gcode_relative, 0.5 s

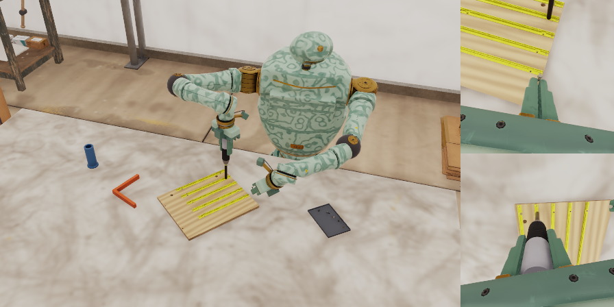R 463 -262 165, -1 0 -100, 56 83 0, 30. L 565 -124 67, -31 -56 -77, -79 60 -12, 2. Base. Camera 1832 58 1240, -77 -17 -61, -22 98 0

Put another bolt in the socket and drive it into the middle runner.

T1 G91 G1 X-0.7 Y0.4 Z-0.1 A0.0 B0.0 C0.0 S20.7
T2 G91 G1 X1.0 Y-11.9 Z-33.3 A1.8 B5.2 C6.1 S0.0
